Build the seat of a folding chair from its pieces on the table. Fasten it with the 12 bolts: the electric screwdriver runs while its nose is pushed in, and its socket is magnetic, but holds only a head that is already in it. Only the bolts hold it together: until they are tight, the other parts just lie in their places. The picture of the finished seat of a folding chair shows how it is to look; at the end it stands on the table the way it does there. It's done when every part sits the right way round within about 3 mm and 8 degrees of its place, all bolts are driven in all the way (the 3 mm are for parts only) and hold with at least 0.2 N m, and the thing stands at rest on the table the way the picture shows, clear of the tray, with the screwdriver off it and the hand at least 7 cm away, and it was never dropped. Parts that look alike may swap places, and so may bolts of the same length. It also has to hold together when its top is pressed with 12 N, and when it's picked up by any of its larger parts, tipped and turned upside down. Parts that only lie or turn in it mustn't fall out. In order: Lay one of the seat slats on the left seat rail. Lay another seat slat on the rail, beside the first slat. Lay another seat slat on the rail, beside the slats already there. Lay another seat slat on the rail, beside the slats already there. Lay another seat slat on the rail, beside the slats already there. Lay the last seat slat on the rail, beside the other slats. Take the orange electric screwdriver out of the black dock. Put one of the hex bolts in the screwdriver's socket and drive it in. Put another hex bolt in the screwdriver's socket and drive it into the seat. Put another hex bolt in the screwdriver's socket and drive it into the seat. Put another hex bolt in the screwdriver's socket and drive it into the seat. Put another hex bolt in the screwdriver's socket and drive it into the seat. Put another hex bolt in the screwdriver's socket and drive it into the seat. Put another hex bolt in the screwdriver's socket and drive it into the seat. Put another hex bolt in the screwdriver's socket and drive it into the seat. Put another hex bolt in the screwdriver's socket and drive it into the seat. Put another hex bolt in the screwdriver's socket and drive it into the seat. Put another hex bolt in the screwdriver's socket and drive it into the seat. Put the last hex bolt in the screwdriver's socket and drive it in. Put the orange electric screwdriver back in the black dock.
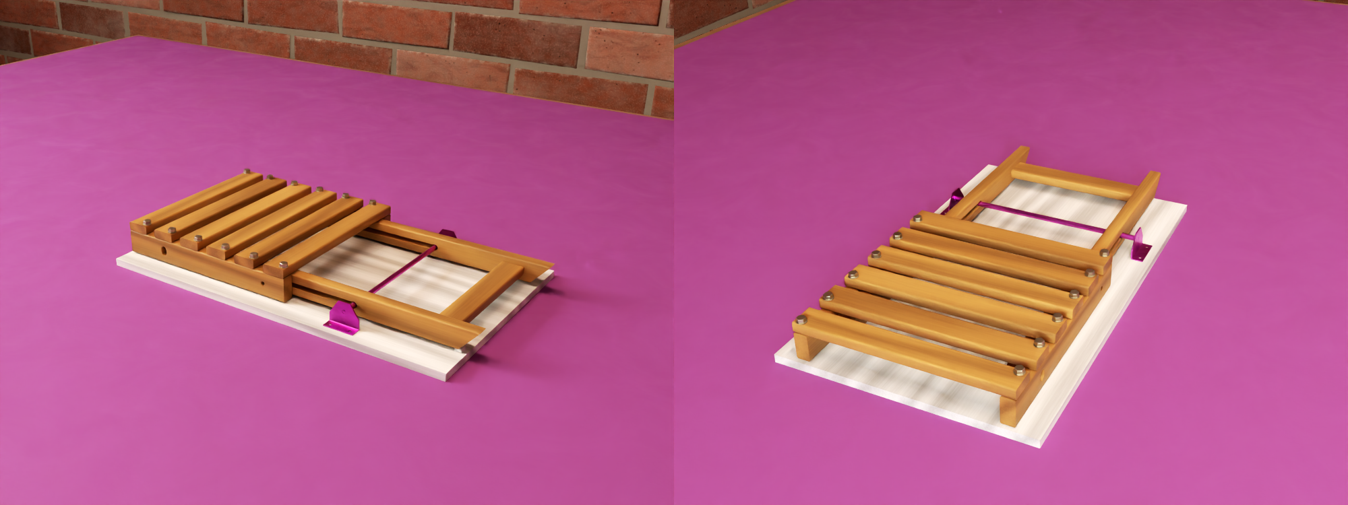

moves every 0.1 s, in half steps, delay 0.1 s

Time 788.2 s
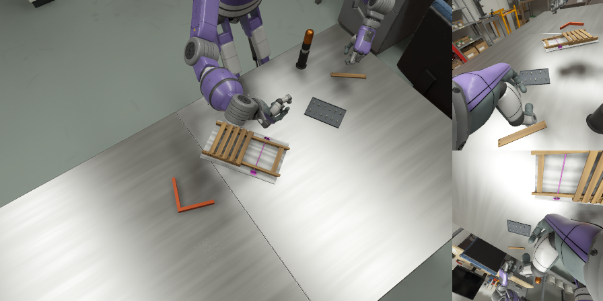C563 R548715401583501555500600500016t518525606i517568608m506544574r490541566e475700443 L613745475466594504511500599016t517475606i517431608m507456574r490460566e631705571

B499513500
B499511500
B499509500
B500507500
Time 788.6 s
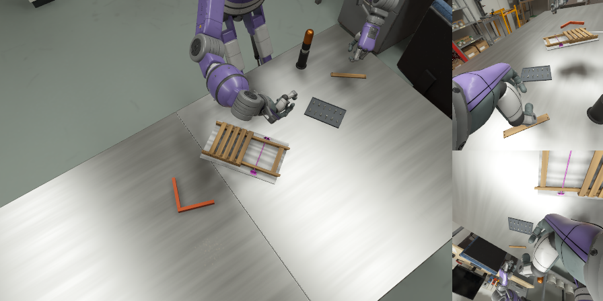C563 R552715405583501555500600500016t518525606i517568608m506544574r490541566e478700446 L617745478466594504511500599016t517475606i517431608m507456574r490460566e635705574

B500506500
B500504500
hold
hold
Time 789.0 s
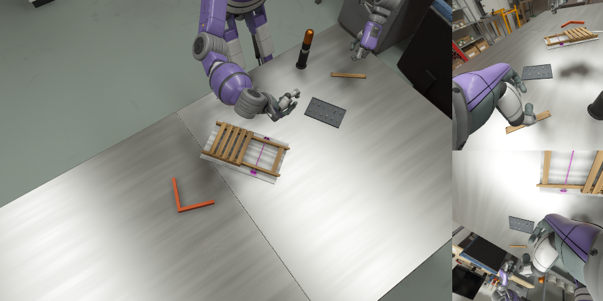C563 R554715406583501555500600500016t518525606i517568608m506544574r490541566e480700446 L619745479466594504511500599016t517475606i517431608m507456574r490460566e636705575

hold
hold
hold
hold
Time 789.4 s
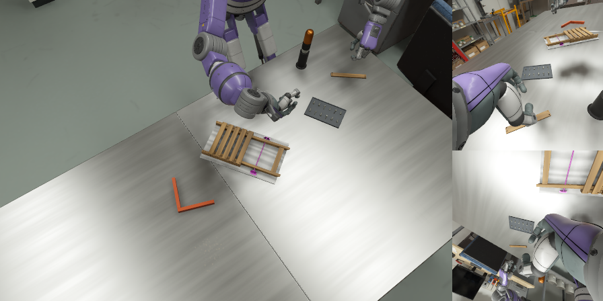C563 R553715406583501555500600500016t518525606i517568608m506544574r490541566e480700446 L618745479467594504511500599016t517475606i517431608m507456574r490460566e636705575

hold
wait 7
L500502500
L502512500
L502528502
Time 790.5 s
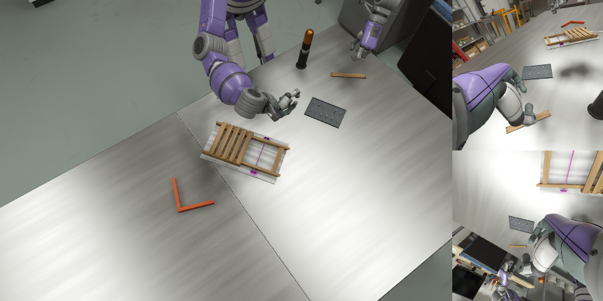C563 R553715406583501555500600500016t518525606i517568608m506544574r490541566e480700446 L618745479467594504511500599016t517475606i517431608m507456574r490460566e636705575

L502548502
L502564502
L500580502
L500584502500500502500
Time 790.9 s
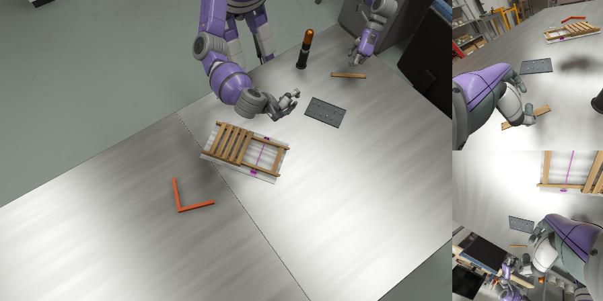C563 R553715406583501555500600500016t518525606i517568608m506544574r490541566e480700446 L619760480466594504511500599016t517475606i517431608m507456574r490460566e633709575

L498578502
L498560500
L500542498
L502524498
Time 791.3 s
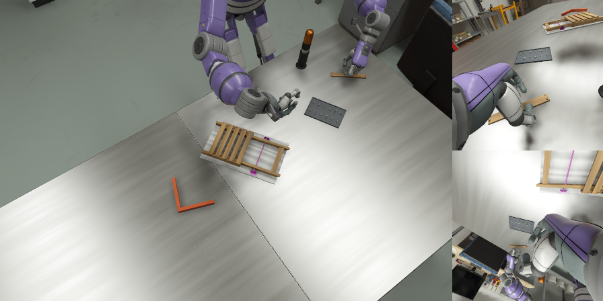C563 R553715406583501555500600500016t518525606i517568608m506544574r490541566e480700446 L618771480465594504511500599016t517475606i517431608m507456574r490460566e629714574

L500512500
hold
hold
hold
hold
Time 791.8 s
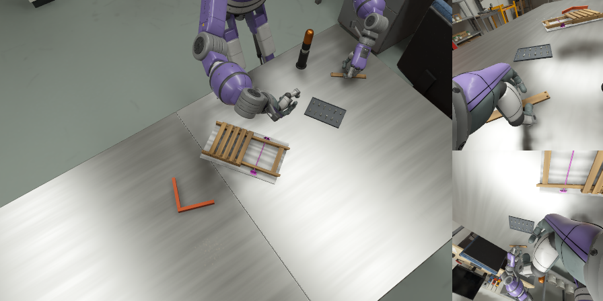C563 R553715406583501555500600500016t518525606i517568608m506544574r490541566e480700446 L618772480466594504511500599016t517475606i517431608m507456574r490460566e629714574

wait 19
L500502500
L498506500
L498510500500498500500
L496512499
L498512500
